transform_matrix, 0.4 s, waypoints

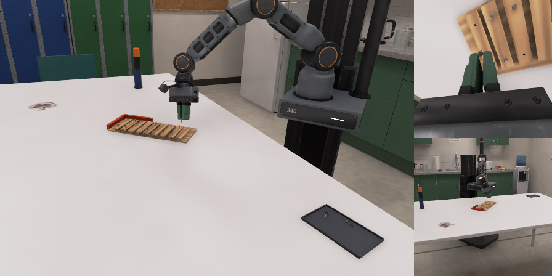R 458 -371 72, 29 18 -94, 2 -98 -18, 6. Base. Camera 1357 215 469, -80 -43 -41, -49 87 3
matrix: 0.956 0.019 0.291 0.458 -0.034 -0.984 0.176 -0.371 0.290 -0.178 -0.940 0.072; gripper: 0.006
base: 0.000 0.000 0.000

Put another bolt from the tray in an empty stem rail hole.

matrix: 0.920 0.219 0.324 0.435 0.204 -0.976 0.079 -0.429 0.333 -0.007 -0.943 0.069; gripper: 0.000
